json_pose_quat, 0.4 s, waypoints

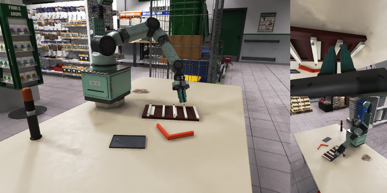R 458 125 53, 32 -42 -85, 76 65 -4, 14. Camera 701 -979 450, -39 86 -32, 91 41 0
{"arm": {"position": [0.458, 0.125, 0.053], "rotation": [0.241, 0.399, 0.875, -0.133], "gripper": 0.014}}

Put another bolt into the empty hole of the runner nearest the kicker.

{"arm": {"position": [0.439, 0.043, 0.087], "rotation": [0.239, 0.400, 0.875, -0.133]}}
